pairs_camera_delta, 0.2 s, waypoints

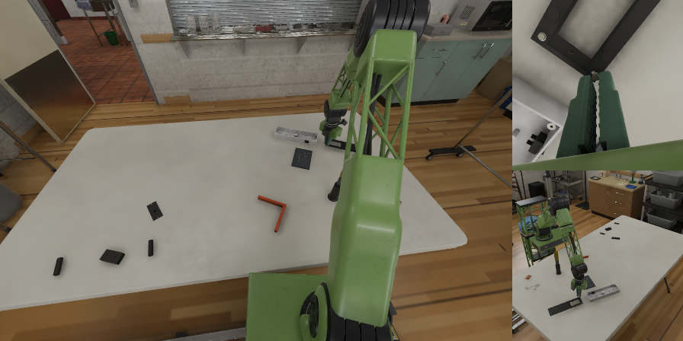R 409 -150 1112, 13 62 77, 56 60 -57, 6. Base. Head 2 48. Camera 747, 0 -67 -74

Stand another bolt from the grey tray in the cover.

position x=-1 y=-1 z=+1 grip=-6 | base forward=+0 left=+0 turn_left=+0.0
